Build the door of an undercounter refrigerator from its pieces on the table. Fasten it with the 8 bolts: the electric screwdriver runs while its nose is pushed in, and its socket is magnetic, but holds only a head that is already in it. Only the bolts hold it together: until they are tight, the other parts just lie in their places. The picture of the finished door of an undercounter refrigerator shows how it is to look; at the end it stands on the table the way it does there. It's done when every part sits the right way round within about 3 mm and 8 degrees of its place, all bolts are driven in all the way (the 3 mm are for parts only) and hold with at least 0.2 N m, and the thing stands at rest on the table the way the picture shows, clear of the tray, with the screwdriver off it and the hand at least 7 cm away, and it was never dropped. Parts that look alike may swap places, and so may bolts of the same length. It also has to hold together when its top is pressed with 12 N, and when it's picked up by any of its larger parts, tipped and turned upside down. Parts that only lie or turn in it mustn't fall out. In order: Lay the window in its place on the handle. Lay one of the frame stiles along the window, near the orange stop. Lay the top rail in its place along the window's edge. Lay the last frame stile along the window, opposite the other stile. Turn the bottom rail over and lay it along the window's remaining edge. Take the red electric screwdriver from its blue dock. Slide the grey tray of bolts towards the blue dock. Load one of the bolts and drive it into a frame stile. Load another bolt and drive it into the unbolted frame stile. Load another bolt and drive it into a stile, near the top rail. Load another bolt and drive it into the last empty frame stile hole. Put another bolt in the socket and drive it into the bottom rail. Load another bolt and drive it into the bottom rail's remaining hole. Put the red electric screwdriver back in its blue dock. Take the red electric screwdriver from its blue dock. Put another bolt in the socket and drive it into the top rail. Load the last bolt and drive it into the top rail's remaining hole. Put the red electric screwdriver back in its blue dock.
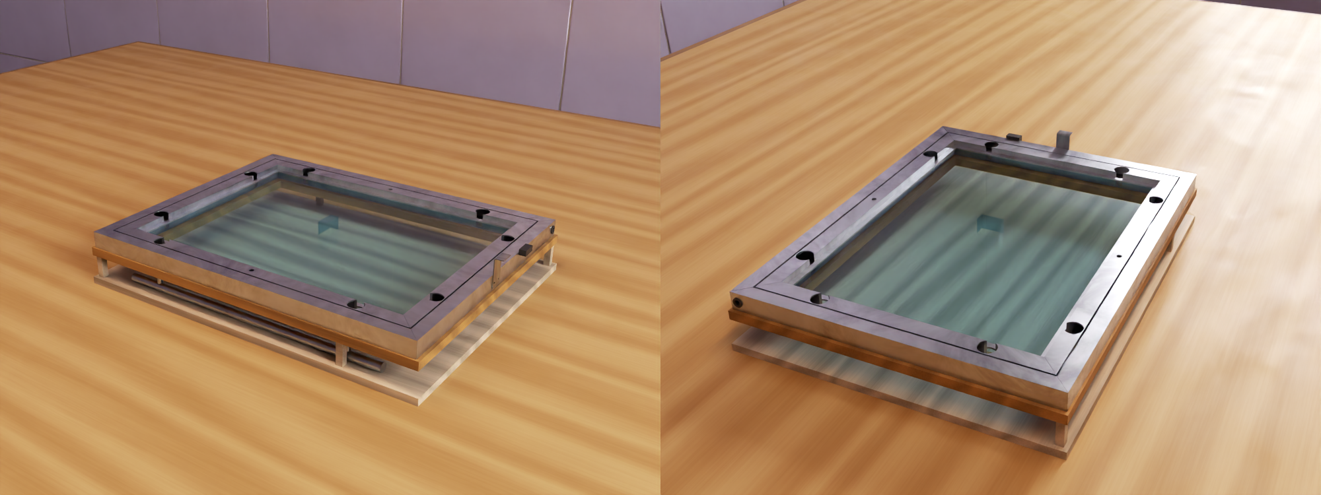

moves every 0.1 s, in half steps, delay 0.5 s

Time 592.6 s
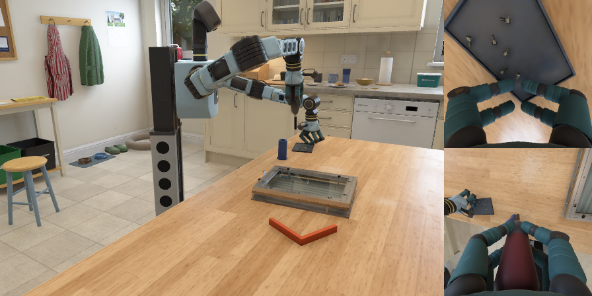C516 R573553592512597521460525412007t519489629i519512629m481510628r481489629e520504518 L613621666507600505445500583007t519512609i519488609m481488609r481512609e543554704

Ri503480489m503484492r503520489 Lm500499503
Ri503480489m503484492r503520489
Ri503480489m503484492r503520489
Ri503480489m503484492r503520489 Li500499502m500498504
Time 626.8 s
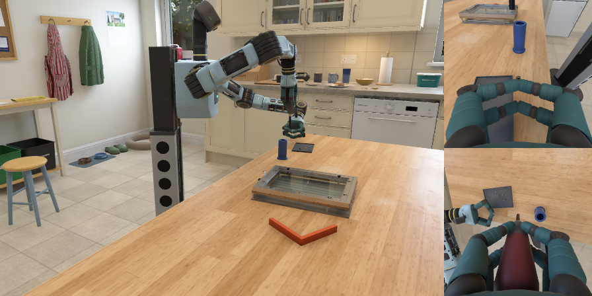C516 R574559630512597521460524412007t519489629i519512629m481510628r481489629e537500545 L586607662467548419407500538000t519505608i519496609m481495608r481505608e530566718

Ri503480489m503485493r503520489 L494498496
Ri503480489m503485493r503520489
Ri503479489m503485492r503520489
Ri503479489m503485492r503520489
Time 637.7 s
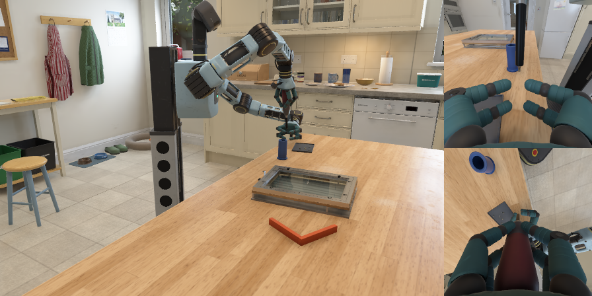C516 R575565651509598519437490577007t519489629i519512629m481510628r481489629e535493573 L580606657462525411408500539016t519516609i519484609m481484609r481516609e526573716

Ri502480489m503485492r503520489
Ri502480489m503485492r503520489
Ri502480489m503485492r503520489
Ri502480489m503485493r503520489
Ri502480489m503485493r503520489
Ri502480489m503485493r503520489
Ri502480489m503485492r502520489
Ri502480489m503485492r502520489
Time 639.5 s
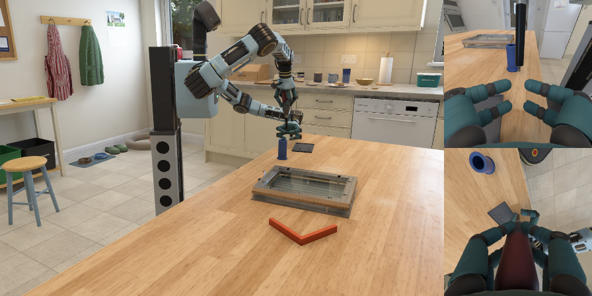C516 R575565651509598519437490577007t519489629i519512629m481510628r481489629e535493573 L580606657462525411408500539016t519516609i519484609m481484609r481516609e526573716

Ri502480489m503485493r502520489
R496496497i502480489m502485493r502520489
R496490497i502480489m502485492r502520489
R497486490i502480489m502485492r502520489 L499496503503500501500
R498486472499496498500i502480489m502485492r502520489 L506488517504498503500
R500492449499492498500i502480489m502485492r502520489 L516482528513494505500i500501500m500501500r500499500
R502496421497486499500i502480489m502485492r502520489 L525486528531484514500t500497498i500505497m500505497r500495497
R504500398496482500500i502480489m502485492r502520489 L530494516556472524500t500494496i500509494m500509494r500491494e502464537
R502504381494480501500i502480489m502485492r502520489 L536502505578460536500t500491494i500512491m500513491r500487491
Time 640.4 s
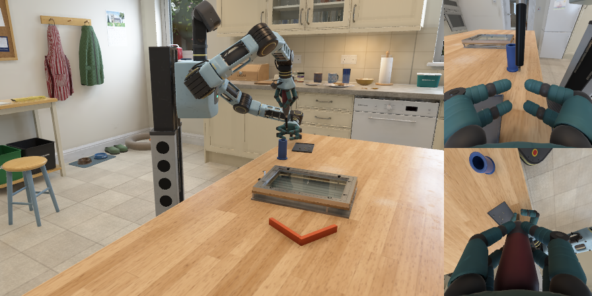C516 R575565651509598519437490577007t519489629i519512629m481510628r481489629e535493573 L580606657462525411408500539016t519516609i519484609m481484609r481516609e526573716

R501506375494478501500i502480489m502485493r502520489 L538508497591448540500t500493496i500510494
R500508373494478501500i502480489m502485493r502520489 L540512491597440539500t500495498i500507497m500507497r500493497
R503506374494478501500i502480489m502485492r502520489 L541514489597432535500t500504504i500494506m500494506r500506506
R505506373494478501500i502480489m502485492r502520489 L541514489594422528500i500493507
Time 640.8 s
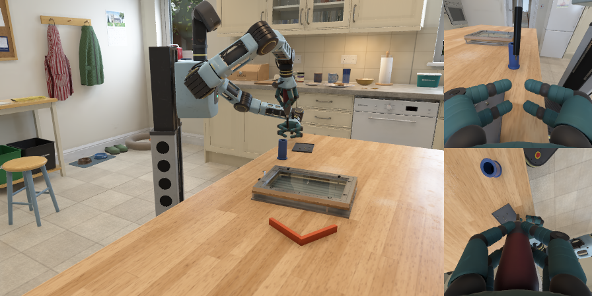C516 R576564644509598519434491575007t519489629i519512629m481510628r481489629e535491567 L582605661464531412407494536015t519515609i519485609m481485609r481515609e527570718

R504508371493476499500i502480489m502485492r502520489e470516417 L543514488589416519500i500493506
R502508372493476499500i502480489m502485492r502520489 L541514489588410511500
R500506373491478500500i502480489m502485493r502520489 L541514489582410504500
R500506373492478502500i502480489m502485493r502520489 L537514489573418500500
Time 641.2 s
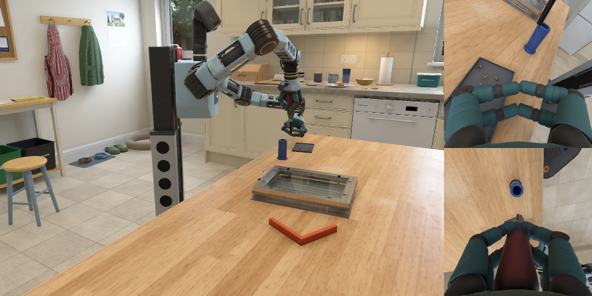C516 R576565624507598517425494566007t519489629i519512629m481510628r481489629e533492550 L589607662475564428407463499000t519508605i519495602m481494603r481506603e528563723

R499508371494478501500i502480489m502485493r502520489 L531516490559434498500
R501508370494478501500i502480489m502485492r502520489e459546426 L519524493540456496500
R502506372493478499500i502480489m502485492r502520489 L509526496523476498500
R501504375491478500500i502480489m502485492r502520489 L500520500
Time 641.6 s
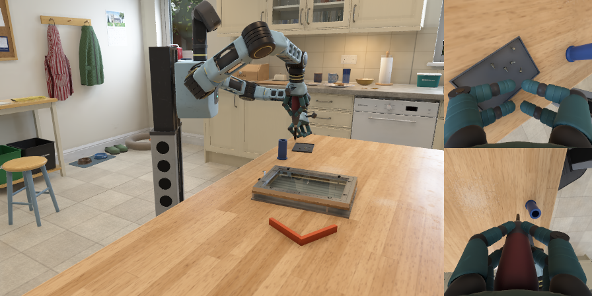C516 R578567602505599515417496556007t519489629i519512629m481510628r481489629e528494534 L596611662490592463428468439007t519512609i519489608m481489609r481511609e535557719

R502504377491478500500i502480489m502485492r502520489e461548448
R501506375491478500500i502480489m502485493r502520489 L496502502
R501508370493478499500i502480489m502485493r502520489
R501506370494478501500i502480489m502485493r502520489
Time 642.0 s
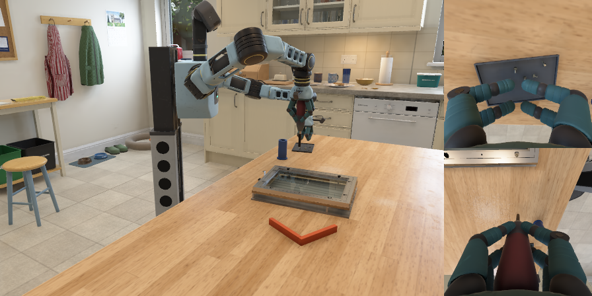C516 R578568580503599512411497545007t519489629i519512629m481510628r481489629e520500521 L602614661498600497460496408008t519512609i519488609m481488609r481512609e542554708

R502504372493476499500i502480489m502485492r502520489
R502502372491476500500i502480489m502485492r502520489
R503504374491478500500i502480489m502485492r502520489
R503506374491478500500i502480489m502485492r502520489
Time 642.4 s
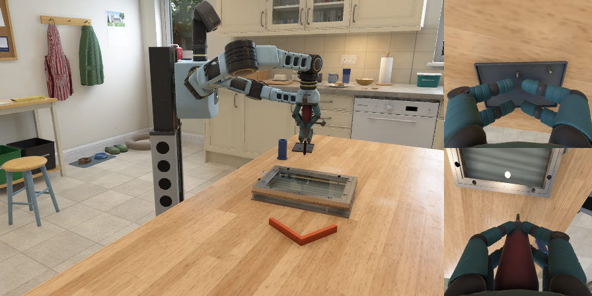C516 R579569558502600509405499532007t519489629i519512629m481510628r481489629e513508511 L603616661498600501464501407008t519512609i519488609m481488609r481512609e542555706

R501506375493478499500i502480489m502485493r502520489
R501506375493478499500i502480489m502485493r502520489
R501504375493478499500i502480489m502485493r502520489
R501504379493478499500i502480489m502485492r502520489
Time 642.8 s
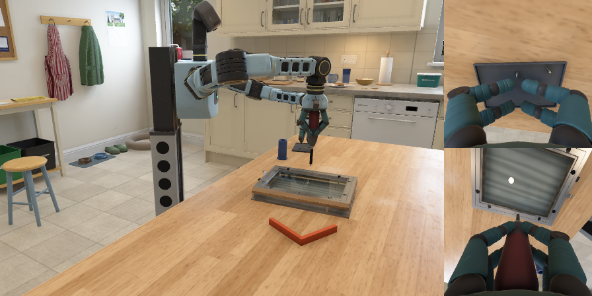C516 R579571536501600506402500519007t519489629i519512629m481510628r481489629e506514505 L603616661498600501464501407008t519512609i519488609m481488609r481512609e542555706

R500504386493480499500i502480489m502485492r502520489
R501504402493482499500i502480489m502485492r502520489
R500502422493486499500i502480489m502485492r502520489
R499500452i502480489m502485493r502520489
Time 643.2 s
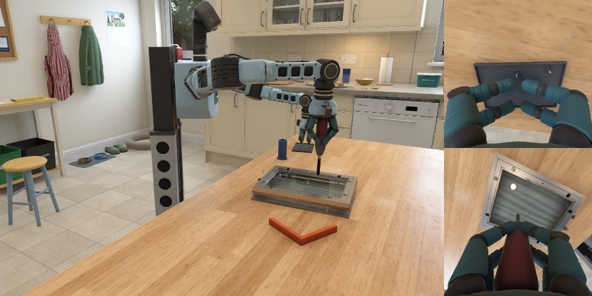C516 R580573514501600503400501506007t519489629i519512629m481510628r481489629e502518503 L603616661498600501464501407008t519512609i519488609m481488609r481512609e542555706

R498498474496494500500i502480489m502485493r502520489
Ri502480489m502485493r502520489
Ri502480489m502485492r502520489
Ri502480489m502485492r502520489
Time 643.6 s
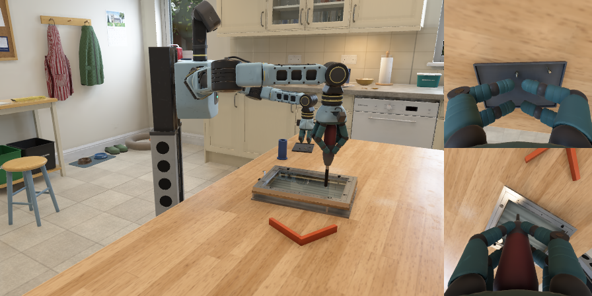C516 R581574494501600500400501494007t519489629i519512629m481510628r481489629e503520503 L603616660498600501464501407008t519512609i519488609m481488609r481512609e542555706

Ri502480489m502485492r502520489
Ri502480489m502485492r502520489
Ri502480489m502485493r502520489
Ri502480489m502485493r502520489
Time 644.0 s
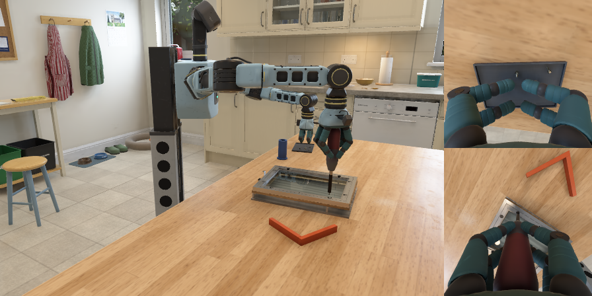C516 R581575487501600498401501490007t519489629i519512629m481510628r481489629e504520503 L603616661498600501464501407008t519512609i519488609m481488609r481512609e542555706

Ri502480489m502485493r502520489
Ri502480489m502485492r502520489
Ri502480489m502485492r502520489
Ri502480489m502485492r502520489
Ri502480489m502485492r502520489
Ri502480489m502485493r502520489
Ri502480489m502485493r502520489
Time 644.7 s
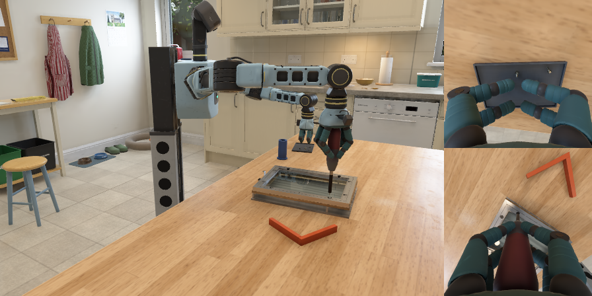C516 R581575487501600498401501489007t519489629i519512629m481510628r481489629e504520503 L603616661498600501464501407008t519512609i519488609m481488609r481512609e542555706

Ri502480489m502485493r502520489
Ri502480489m502485492r502520489
Ri502480489m502485492r502520489
Ri502480489m502485492r502520489
Ri502480489m502485492r502520489
Ri502480489m502485493r502520489
Ri502480489m502485493r502520489
Ri502480489m502485493r502520489
Ri502480489m502485492r502520489
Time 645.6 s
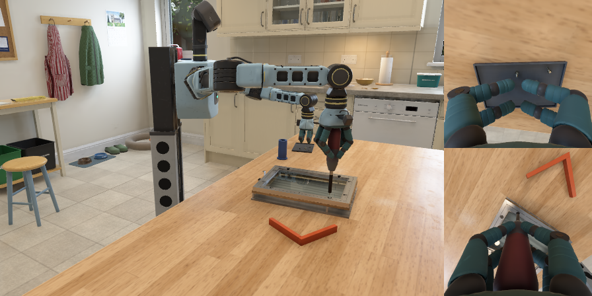C516 R581575487501600498401501489007t519489629i519512629m481510628r481489629e504520503 L603616661498600501464501407008t519512609i519488609m481488609r481512609e542555706

Ri502480489m502485492r502520489
Ri502480489m502485492r502520489
Ri502480489m502485493r502520489
Ri502480489m502485493r502520489
Ri502480489m502485493r502520489
Ri502480489m502485492r502520489
Ri502480489m502485492r502520489
R496498502i502480489m502485492r502520489
R496506502i502480489m502485493r502520489
R498512501i502480489m502485493r502520489
R498514501i502480489m502485493r502520489
R498512501i502480489m502485492r502520489
R496508502i502480489m502485492r502520489
R497504504i502480489m502485492r502520489
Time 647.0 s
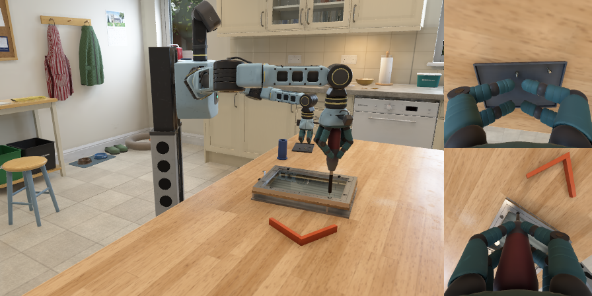C516 R581575487501600498401501489007t519489629i519512629m481510628r481489629e504520503 L603616661498600501464501407008t519512609i519488609m481488609r481512609e542555706

R497502504i502480489m502485493r502520489
R497502504i502480489m502485493r502520489
R496502502i502480489m502485493r502520489
R496500502i502480489m502485493r502520489
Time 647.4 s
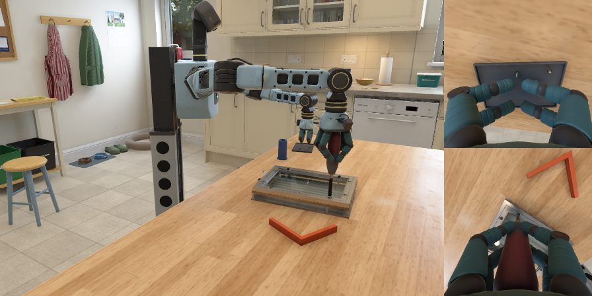C516 R581578487501600498401500489007t519489629i519512629m481510628r481489629e504521503 L603616661498600502464501407008t519512609i519488609m481488609r481512609e542555706

Ri502480489m502485492r502520489
Ri502480489m502485492r502520489
Ri502480489m502485492r502520489
Ri502480489m502485493r502520489
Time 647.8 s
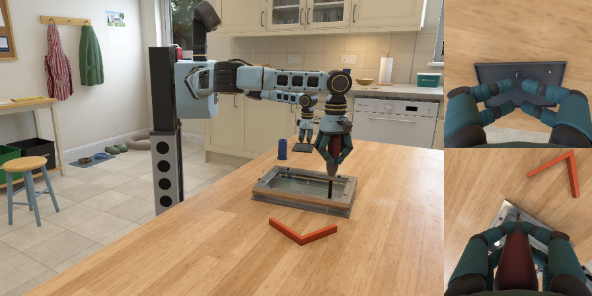C516 R581579487501600498401501489007t519489629i519512629m481510628r481489629e504521503 L603616661498600501464501407008t519512609i519488609m481488609r481512609e542555706

Ri502480489m502485493r502520489
Ri502480489m502485493r502520489
Ri502480489m502485493r502520489
Ri502480489m502485493r502520489
R497500504i502480489m502485492r502520489
R497504504i502480489m502485492r502520489
R496508502i502480489m502485493r502520489
R498508501i502480489m502485493r502520489
R499508503i502480489m502485493r502520489
R499510503i502480489m502485493r502520489
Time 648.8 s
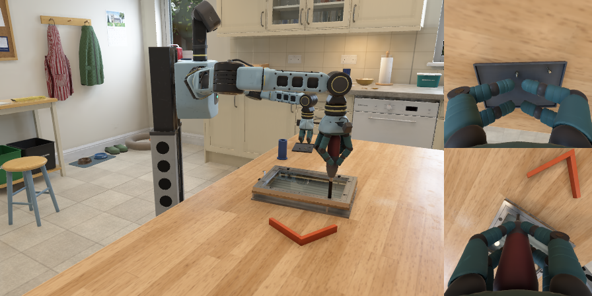C516 R581580487501600498401501489007t519489629i519512629m481510628r481489629e504521503 L603616661498600501464501407008t519512609i519488609m481488609r481512609e542555706

R499510503i502480489m502485493r502520489
R498510501i502480489m502485492r502520489
Ri502480490m502485493r502520490
Ri502480490m502485493r502520490
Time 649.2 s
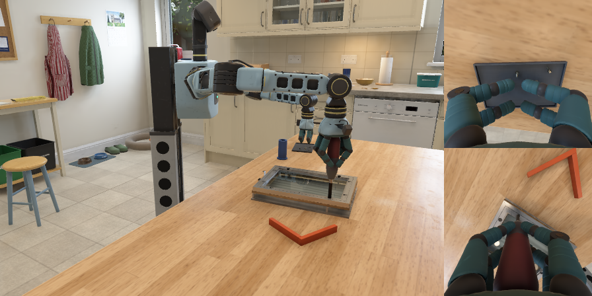C516 R581581487501600498401501489007t519489629i519512629m481510628r481489629e504522503 L603616661498600501464501407008t519512609i519488609m481488609r481512609e542555706

Ri502480489m502485493r502520489
Ri502480489m502485493r502520489
Ri502480489m502485493r502520489
R496508500i502480489m502485493r502520489
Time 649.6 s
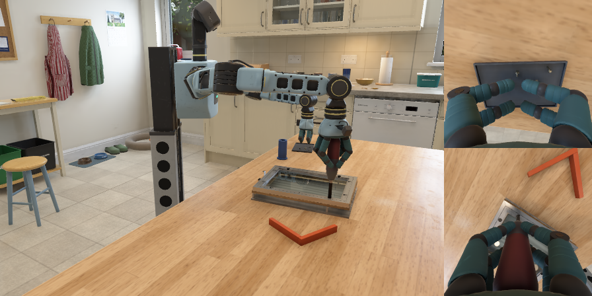C516 R581582487501600498401501489007t519489629i519512629m481510628r481489629e505522503 L602616661498600501464501407008t519512609i519488609m481488609r481512609e542555706

Ri502480489m502485493r502520489
Ri502480489m502485493r502520489
Rt499510495i502480489m502485493r502520489
Ri502480489m502485493r502520489
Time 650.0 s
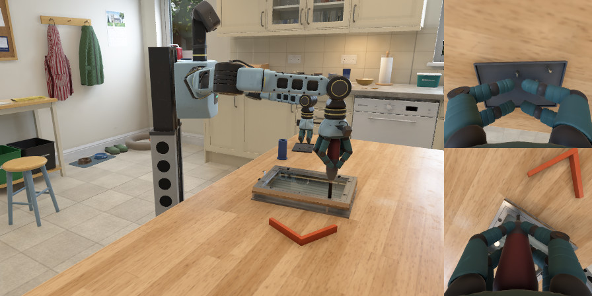C516 R581583487501600498401501489007t519489629i519512629m481510628r481489629e505522503 L602616661498600501464501407008t519512609i519488609m481488609r481512609e542555706

R498508501i502480490m502485493r502520490
Ri502480490m502485493r502520490
Ri502480490m502485493r502520490
Ri502480489m502485493r502520489
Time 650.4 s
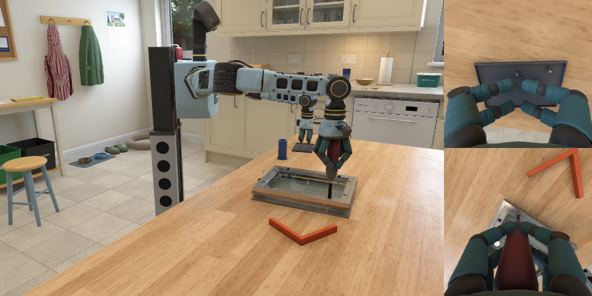C516 R581583487501600498401501489007t519489629i519512629m481510628r481489629e505522503 L602616661498600501464501407008t519512609i519488609m481488609r481512609e542555706

Ri502480489m502485493r502520489
Ri502480489m502485493r502520489
Ri502480489m502485493r502520489
Ri502480490m502485493r502520490
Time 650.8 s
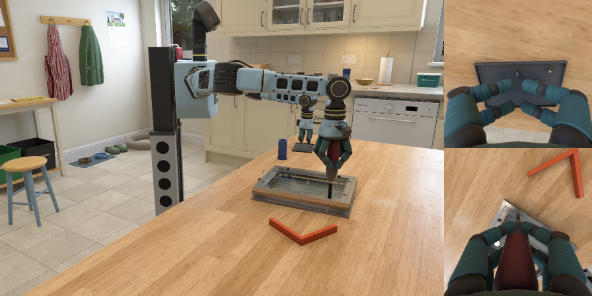C516 R581583487501600498401501489006t519489629i519512629m481510628r481489629e505522503 L602616661498600501464501407008t519512609i519488609m481488609r481512609e542555706

R498508501i502480490m502485493r502520490
Ri502480489m502485493r502520489
Ri502480489m502485493r502520489
Ri502480489m502485493r502520489
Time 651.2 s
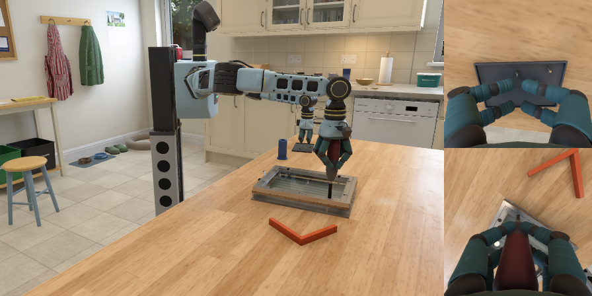C516 R581583487501600498401501489006t519489629i519512629m481510628r481489629e505522503 L602616661498600501464501407008t519512609i519488609m481488609r481512609e542555706

R498508501i502480489m502485493r502520489
Ri502480490m502485493r502520490
R498508501i502480490m502485493r502520490
Ri502480489m502485492r502520489
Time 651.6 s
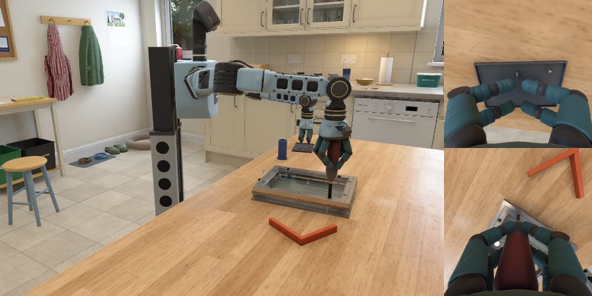C516 R581583487501600498401501489006t519489629i519512629m481510628r481489629e505522503 L602616661498600501464501407008t519512609i519488609m481488609r481512609e542555706

Rt498509496i502480489m502485492r502520489
Ri502480489m502485492r502520489
Ri502480489m502485493r502520489
Ri502480490m502485493r502519490
